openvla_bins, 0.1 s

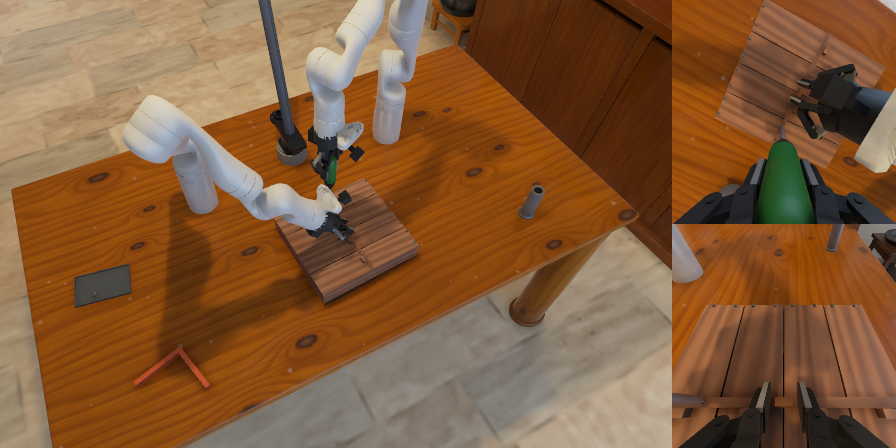R 23 5 1364, 55 18 82, 51 70 -49, 28. L -19 -148 1288, -2 59 81, -55 67 -50, 37. Camera 1966, 1 -58 -82

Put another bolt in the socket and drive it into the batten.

128 128 128 128 128 128 85 127 129 129 129 130 127 0
